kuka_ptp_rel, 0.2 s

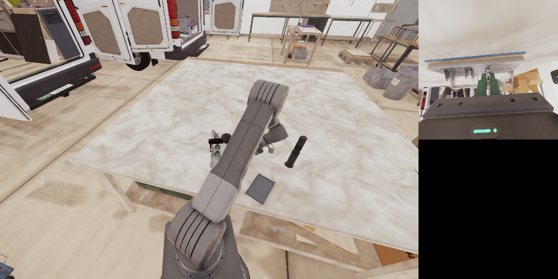R joints 42 66 61 42 88 -137, 506 -273 64, 14 78 -61, -98 18 0, 6. Torso joints 449. Base. Camera -86 -13 736, 73 -10 -68, -13 -99 0

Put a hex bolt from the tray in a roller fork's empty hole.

PTP_REL {A1 -0.22, A2 0.69, A3 0.01, A4 0.14, A5 -0.64, A6 -0.34}
GRIP(6.5)
